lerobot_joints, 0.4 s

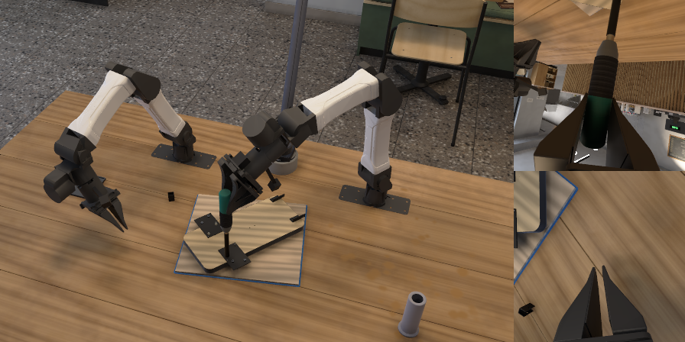R joints -15 28 89 68 61 103, 462 -284 76, 5 48 -88, 88 -44 -19, 9. L joints 40 6 96 21 89 0, 428 -10 205, 64 -55 -54, 65 76 -1, 30. Camera 1355 363 1150, -73 -24 -64, -32 95 1
{"right_j1.pos": -15.0, "right_j2.pos": 28.3, "right_j3.pos": 88.8, "right_j4.pos": 67.6, "right_j5.pos": 61.5, "right_j6.pos": 103.3, "right_grip.pos": 12, "left_j1.pos": 39.9, "left_j2.pos": 6.0, "left_j3.pos": 96.2, "left_j4.pos": 20.6, "left_j5.pos": 89.5, "left_j6.pos": 0.1, "left_grip.pos": 40}

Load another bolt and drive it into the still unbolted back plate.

{"right_j1.pos": -25.0, "right_j2.pos": 25.4, "right_j3.pos": 91.1, "right_j4.pos": 66.6, "right_j5.pos": 70.8, "right_j6.pos": 103.4, "right_grip.pos": 12, "left_j1.pos": 39.9, "left_j2.pos": 6.0, "left_j3.pos": 96.5, "left_j4.pos": 20.4, "left_j5.pos": 89.5, "left_j6.pos": 0.1, "left_grip.pos": 26}
